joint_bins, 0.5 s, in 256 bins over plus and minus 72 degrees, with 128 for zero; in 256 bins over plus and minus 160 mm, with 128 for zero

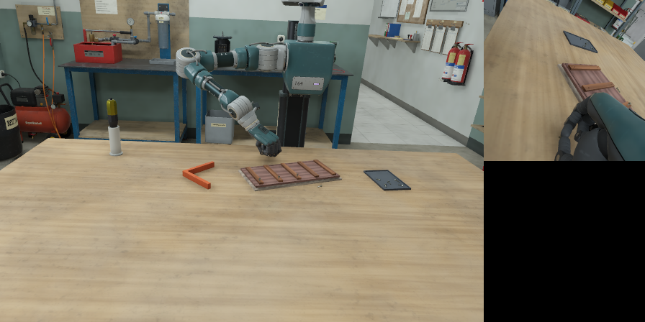R joints 83 74 -110 120 101 -32 -28, 393 -156 7, -9 12 -99, 47 88 6, 0, tips 17 39 106, 19 52 108, 7 43 69, -10 41 61, -21 40 56. Torso joints 599. Base. Camera 1688 -298 527, -92 3 -38, 1 100 4

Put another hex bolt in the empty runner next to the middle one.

136 111 135 140 57 119 179 0 128 128 128 128 129 129 128 128 129 128 128 129 128 128 129 128 128 128 128
